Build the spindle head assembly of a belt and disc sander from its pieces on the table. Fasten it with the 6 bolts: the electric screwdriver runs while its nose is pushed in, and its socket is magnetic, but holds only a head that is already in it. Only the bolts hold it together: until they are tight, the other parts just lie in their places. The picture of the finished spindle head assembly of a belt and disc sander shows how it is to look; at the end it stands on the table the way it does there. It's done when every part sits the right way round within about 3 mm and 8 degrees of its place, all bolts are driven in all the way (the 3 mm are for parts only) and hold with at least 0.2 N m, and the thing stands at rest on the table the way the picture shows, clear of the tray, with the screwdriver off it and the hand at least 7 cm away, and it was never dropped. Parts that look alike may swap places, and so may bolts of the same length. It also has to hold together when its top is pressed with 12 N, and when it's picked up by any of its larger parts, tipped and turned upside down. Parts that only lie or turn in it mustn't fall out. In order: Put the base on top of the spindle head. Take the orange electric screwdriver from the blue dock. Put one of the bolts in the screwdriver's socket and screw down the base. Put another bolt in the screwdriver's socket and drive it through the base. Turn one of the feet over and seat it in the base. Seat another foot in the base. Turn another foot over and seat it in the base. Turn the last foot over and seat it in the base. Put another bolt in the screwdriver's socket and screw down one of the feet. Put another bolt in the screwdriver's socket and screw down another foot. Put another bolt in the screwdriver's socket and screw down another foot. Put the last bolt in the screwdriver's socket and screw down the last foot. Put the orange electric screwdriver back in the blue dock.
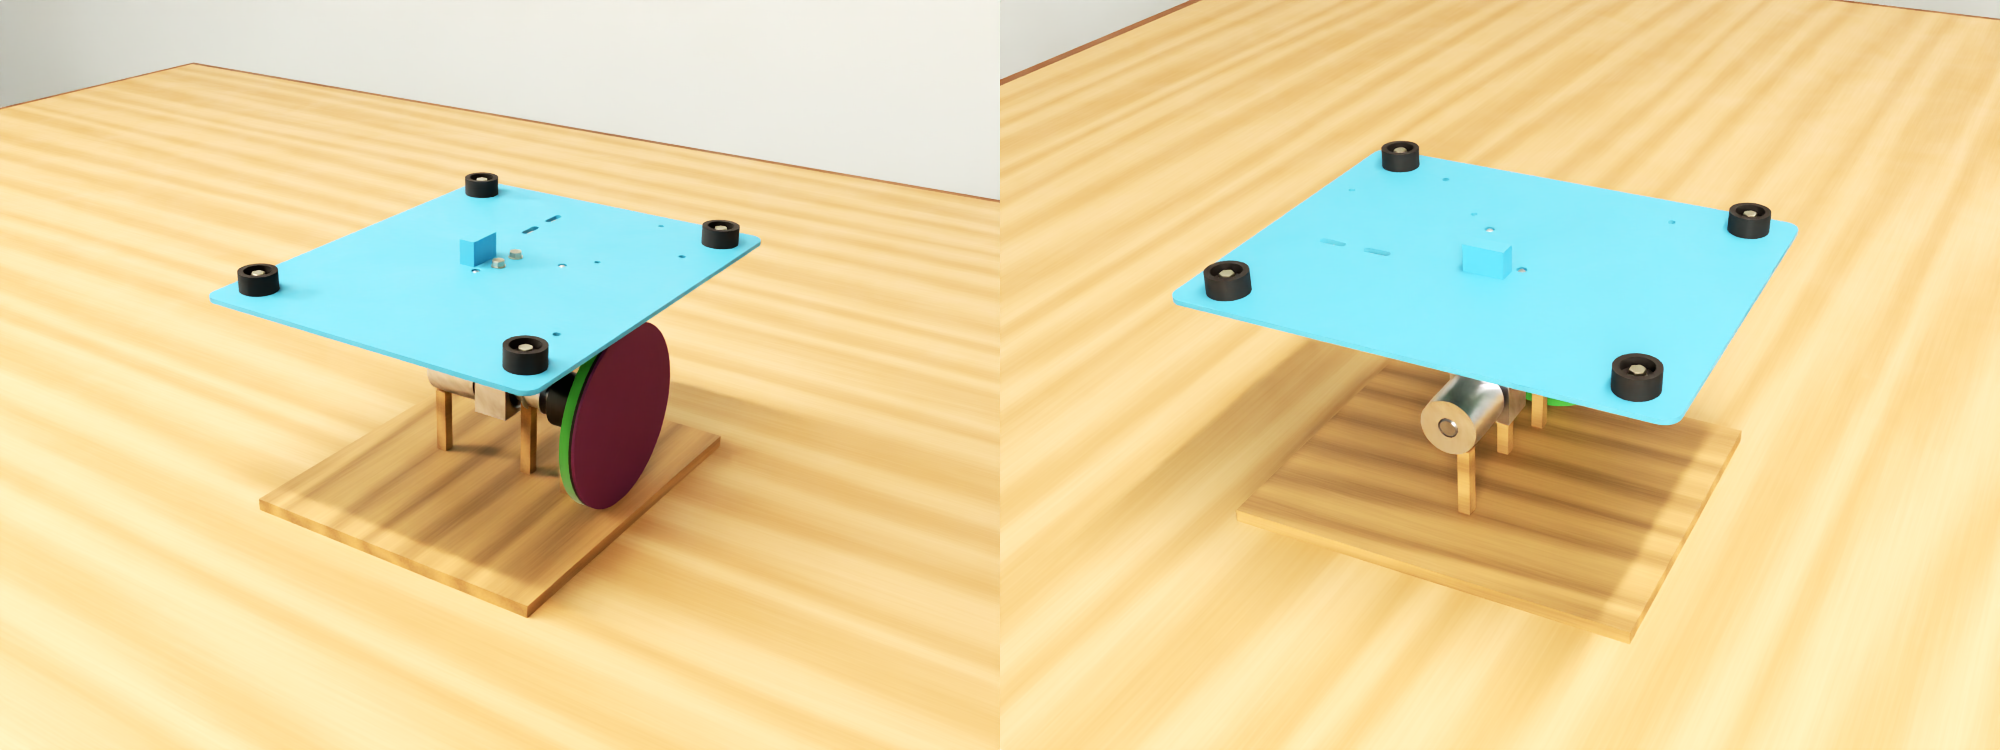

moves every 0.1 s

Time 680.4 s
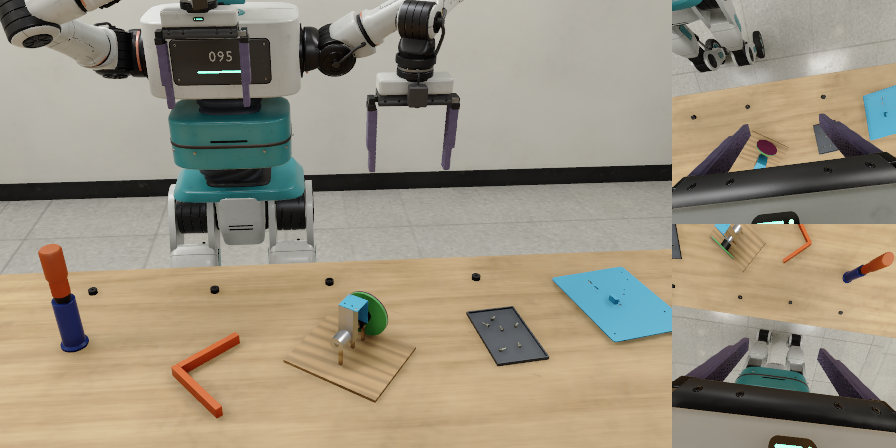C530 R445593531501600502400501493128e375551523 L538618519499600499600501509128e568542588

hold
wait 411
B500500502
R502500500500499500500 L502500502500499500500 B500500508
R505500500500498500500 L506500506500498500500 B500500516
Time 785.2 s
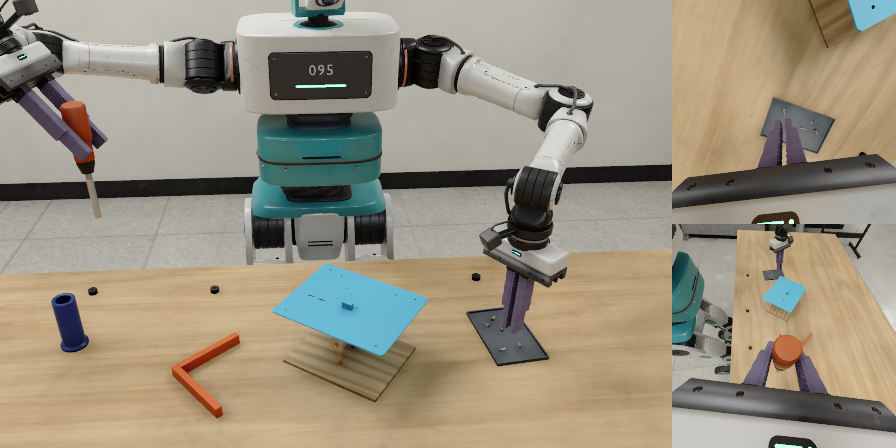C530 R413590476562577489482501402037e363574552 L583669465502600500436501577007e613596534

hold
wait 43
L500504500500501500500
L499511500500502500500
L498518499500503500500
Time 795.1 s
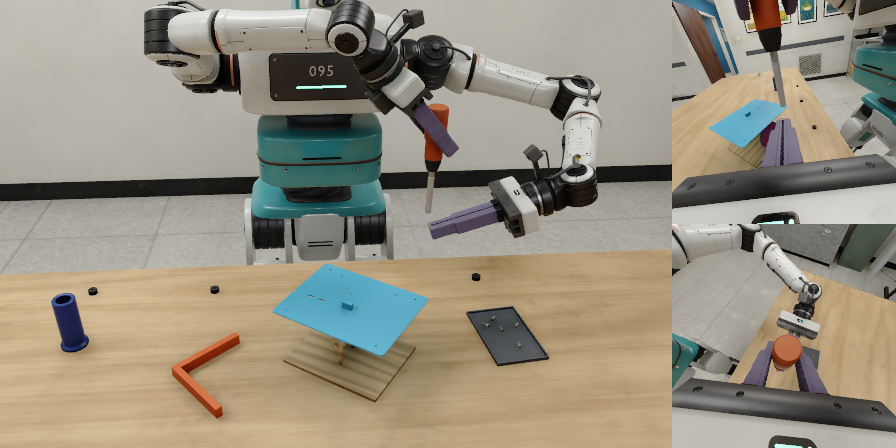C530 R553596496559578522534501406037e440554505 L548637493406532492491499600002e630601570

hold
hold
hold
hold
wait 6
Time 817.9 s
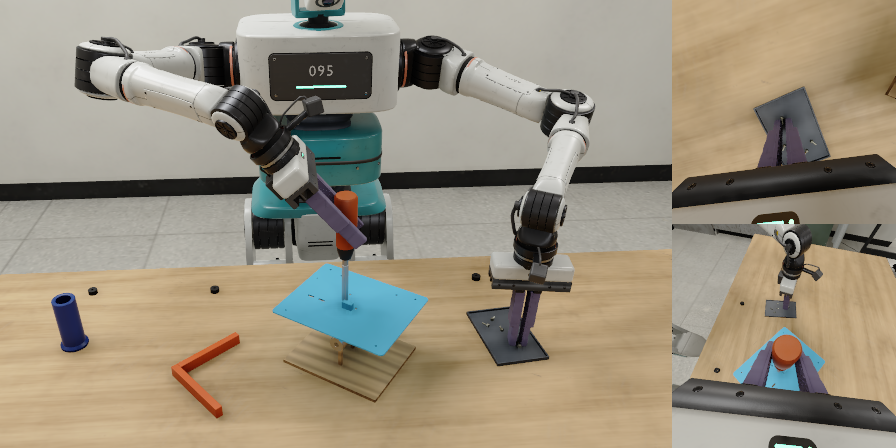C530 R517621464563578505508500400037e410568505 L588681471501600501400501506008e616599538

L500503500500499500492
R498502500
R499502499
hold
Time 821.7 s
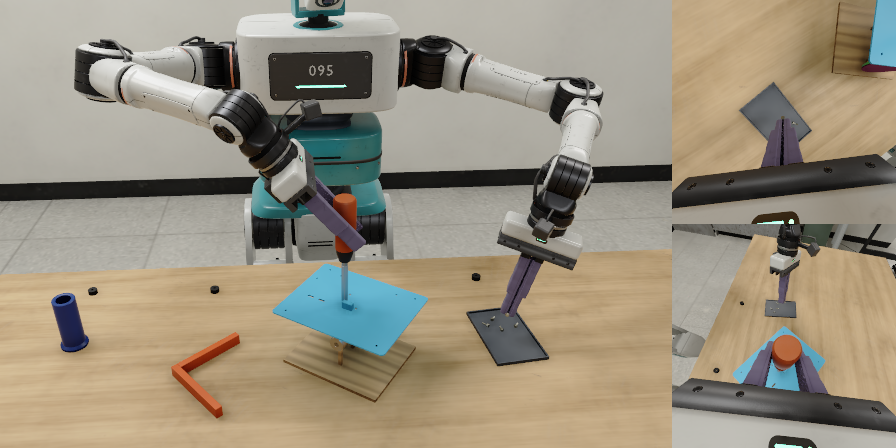C530 R516622464563577505508500400037e410569505 L582667476474596498410476537002e623596549

R500512500 L478474516486528527500
L477475517483527527500
L477475518481526526500e510500526
Re501501499 L479474518479524525500
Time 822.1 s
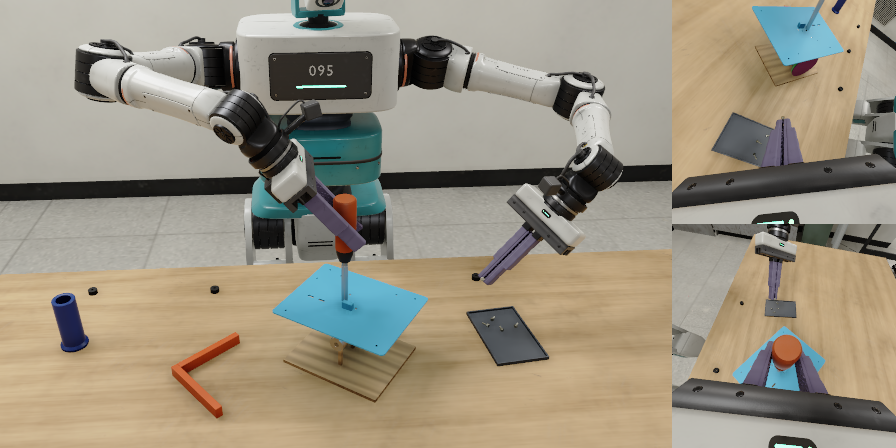C530 R516622464563577505508500400037e410569505 L573657482441580494442462572002e629597561

L480473517476521525500
L480473517474519525500
L479474515474515524500
L477477512475512522500
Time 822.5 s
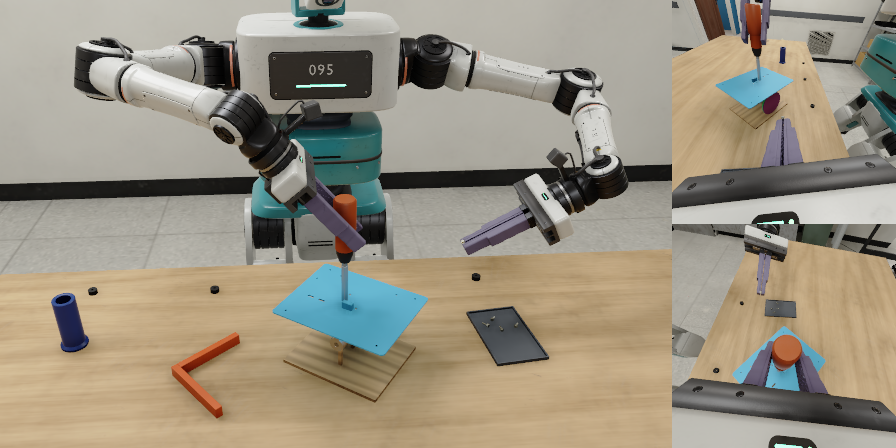C530 R516622464563577505508500400037e410568505 L562643491412546491483485597002e631598570

L474483508482508515500
L470489504
L473495502499501501500
L482499500
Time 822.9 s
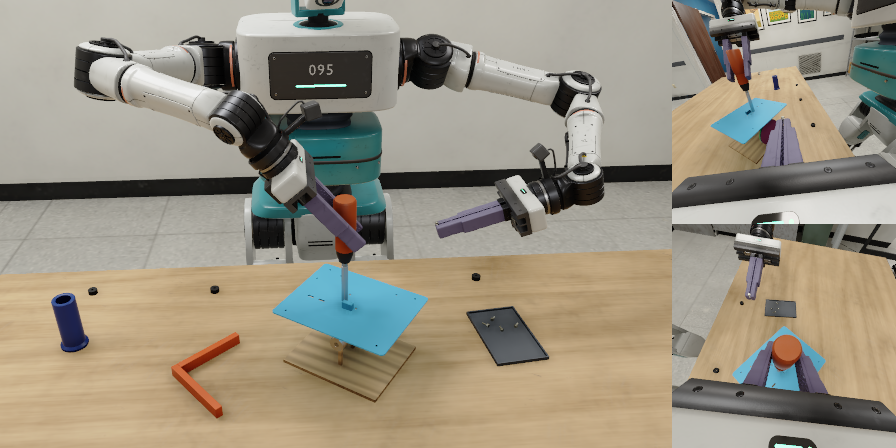C530 R516622464563577505508500400037e410568505 L550637493406532492491499600002e631600571

L491500499
L496501499
hold
hold
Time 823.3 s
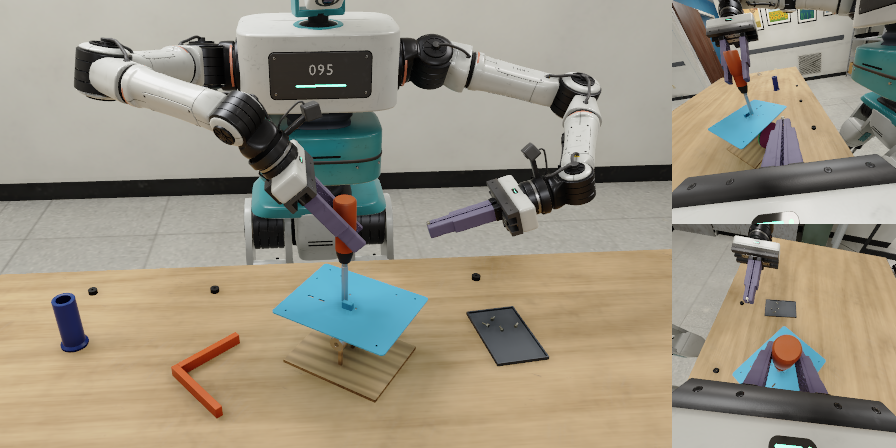C530 R516622464563577505508500400037e410568505 L548637493406532492491499600002e630600570

hold
hold
hold
hold
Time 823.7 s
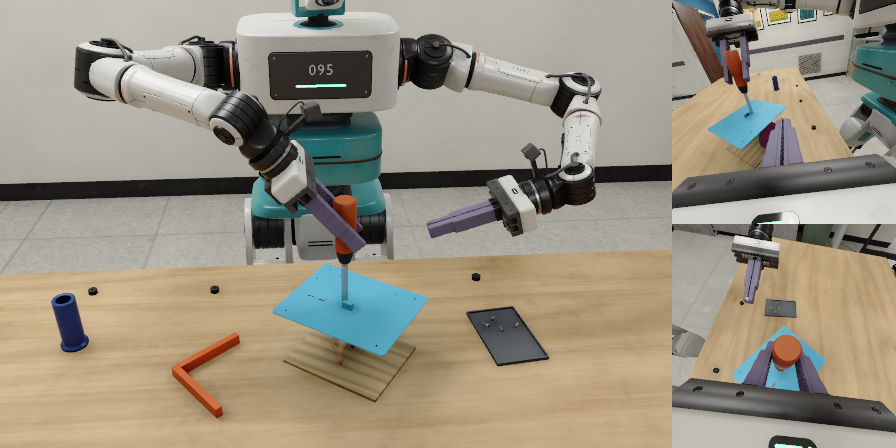C530 R516623464563577505508500400037e410568505 L548637493406532492491499600002e630600570

hold
hold
hold
hold
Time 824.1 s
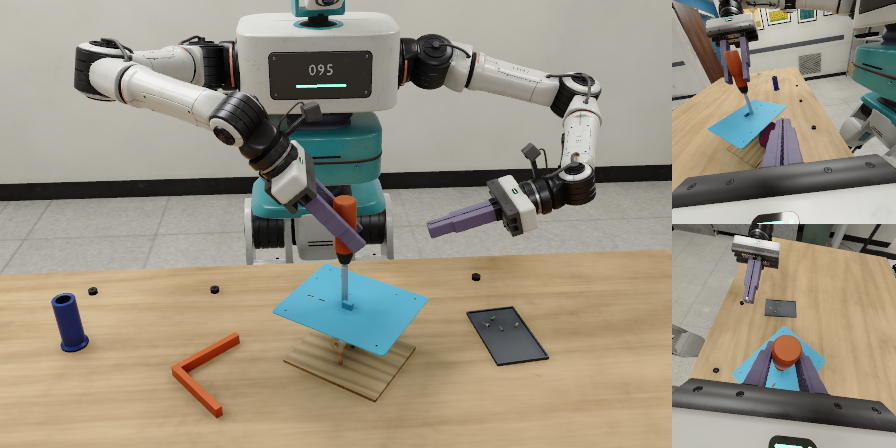C530 R516623464563577505508500400037e410569505 L548637493406532492491499600002e630600570

hold
hold
hold
hold
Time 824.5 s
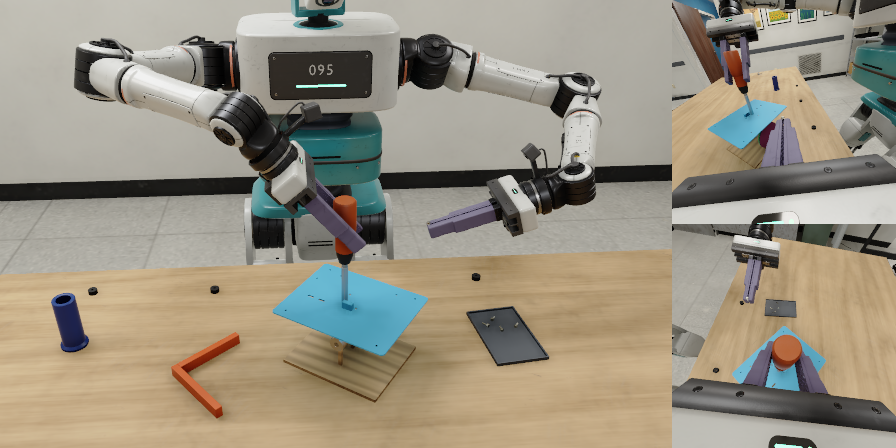C530 R516623464563577505508500400037e410569505 L548637493406532492491499600002e630600570

hold
hold
hold
hold
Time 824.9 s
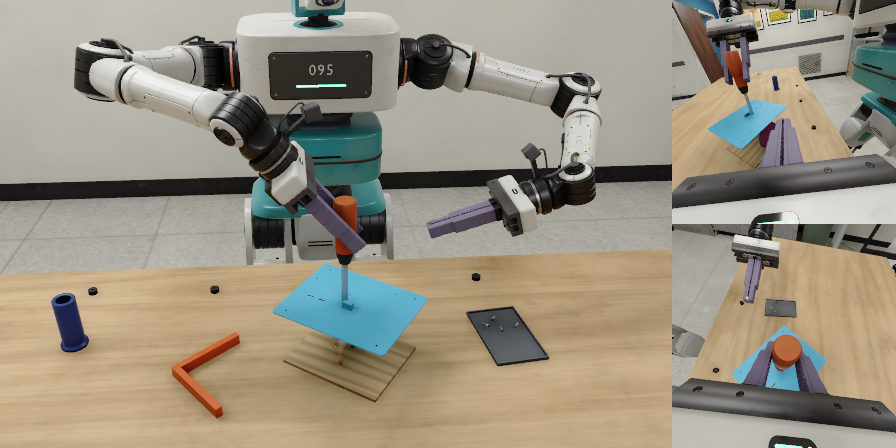C530 R516623464563577505508500400037e410569505 L548637493406532492491499600002e630600570

hold
hold
hold
hold
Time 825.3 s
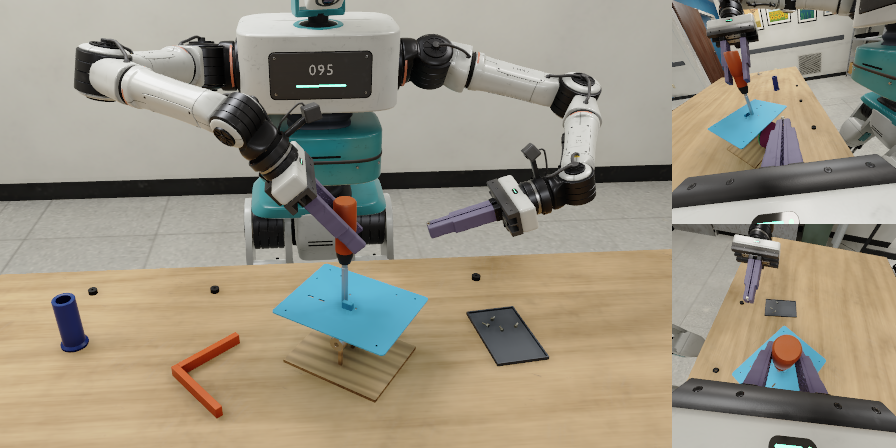C530 R516623464563577505508500400037e410569505 L548637493406532492491499600002e630600570

hold
hold
hold
hold
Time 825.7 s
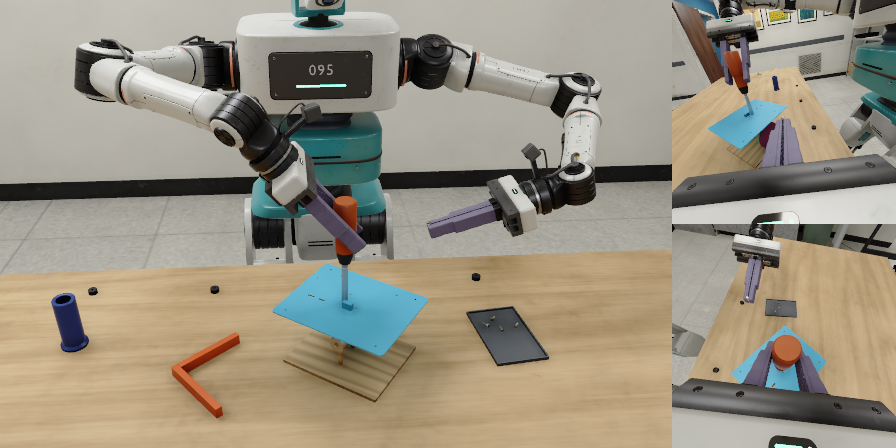C530 R516623464563577505508500400037e410569505 L548637493406532492491499600002e630600570

hold
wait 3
R500506500
R500502501
R500496501
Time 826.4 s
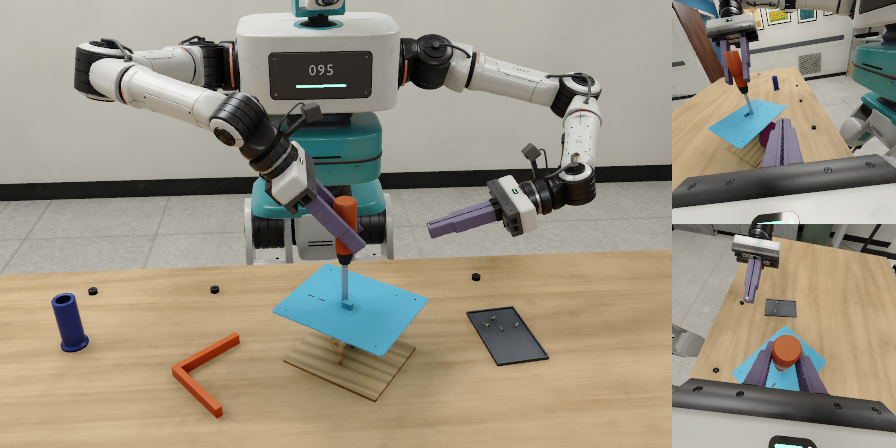C530 R516623464563577505508500400037e410568505 L548637493406532492491499600002e630600570

R499492501
R499485501
R499473502 L500499501
R506472507500499500500
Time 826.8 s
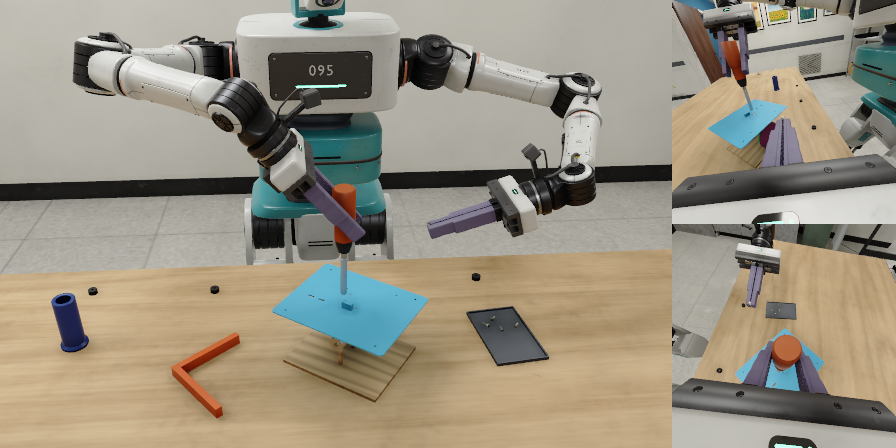C530 R516618464563577506508501400037e410565506 L548637493406532492491499600002e630600570

R517477517500496500500
R527480526500493501500
R532480532500492500500
R534480535500492500500
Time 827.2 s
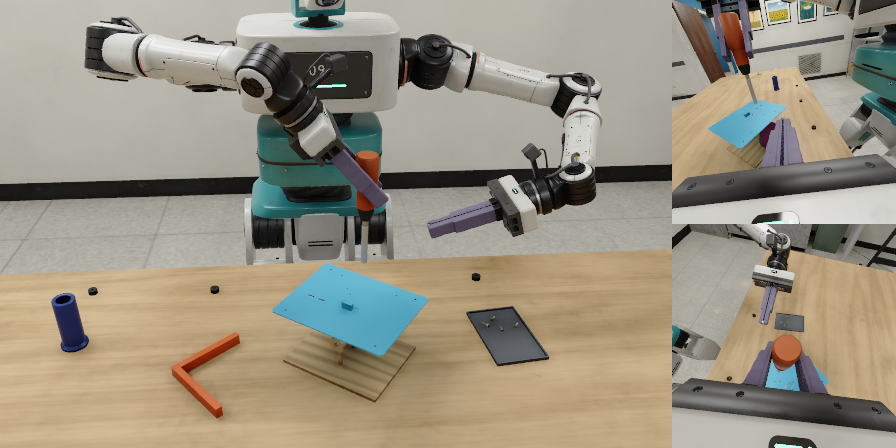C530 R527607475562578511517501401037e417560505 L548637493406532492491499600002e630600570

R533481535500492500500
R532482534500491499500
R531482531500491499500
R530485526500493499500
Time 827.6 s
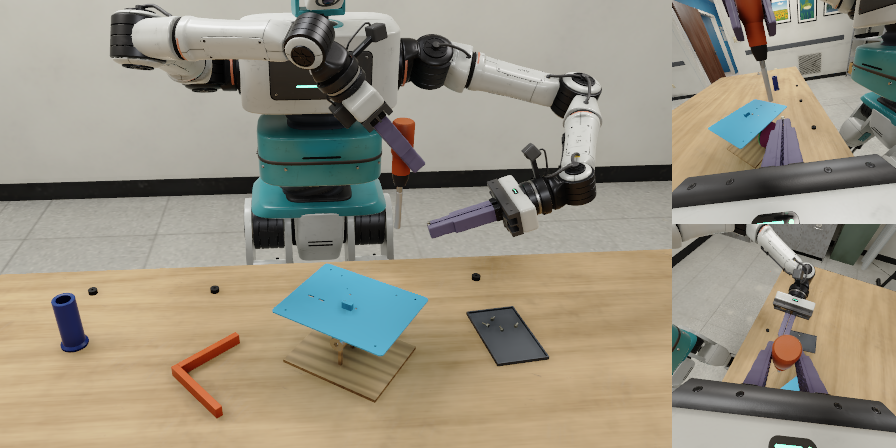C530 R539600489560578518528501404037e428555505 L548637493406532492491499600002e630600570

R531490518500496499500
R527496510
R519499505
R511500501
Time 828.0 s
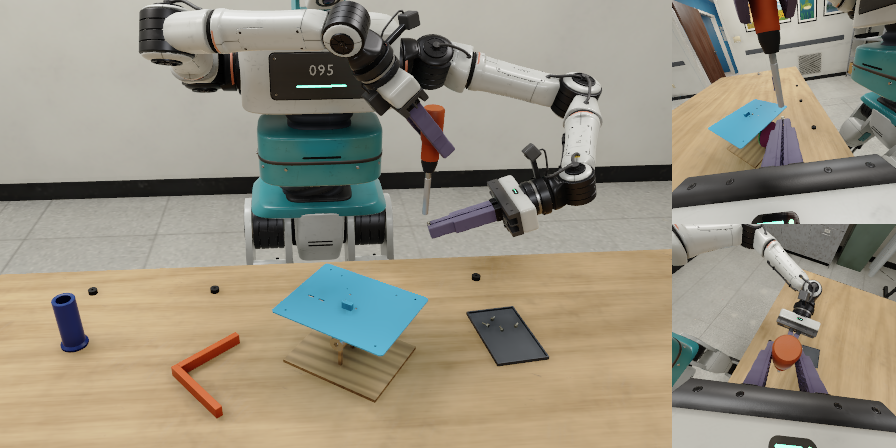C530 R553596497559578522534501406037e438554505 L548637493406532492491499600002e630600570

hold
R501500500
hold
hold
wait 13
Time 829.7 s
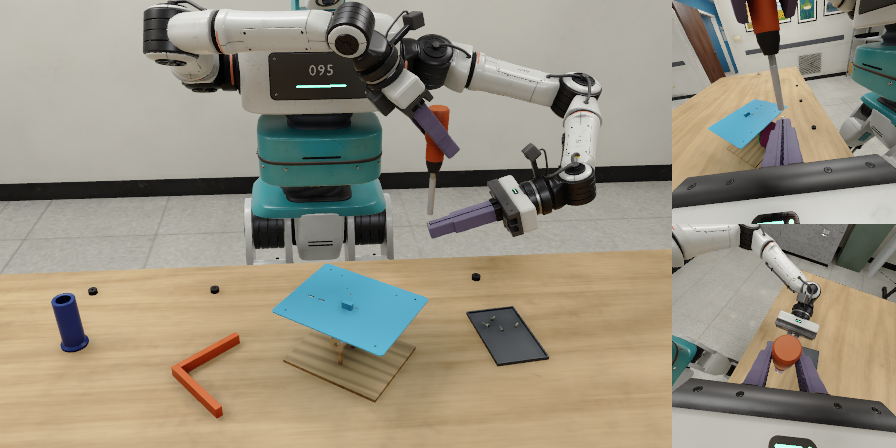C530 R554597496560577521533500406037e439554505 L548637493406532492491499600002e630600570

L500498500500500502506
L499495500499500505500
L499494500499500507500
L500493501500500508500
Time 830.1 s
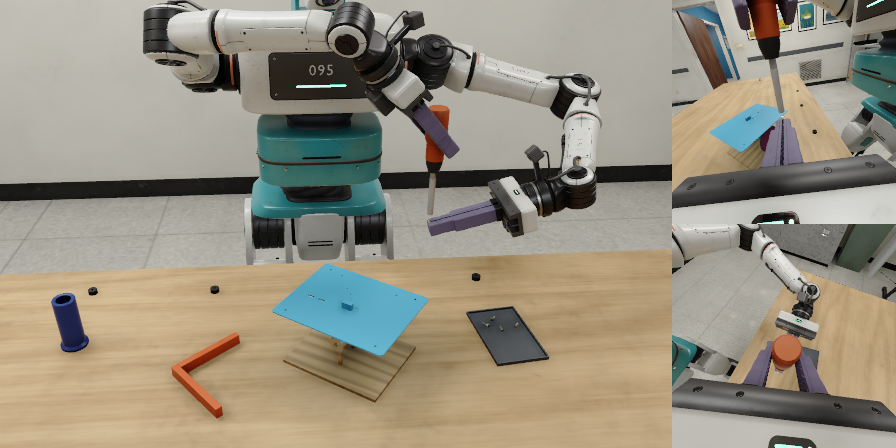C530 R554597496560577521533500406037e439554505 L548635493404526491491499600002e630601570

L500492501500500507500
L500493499
L500495499
L501496499499500501500
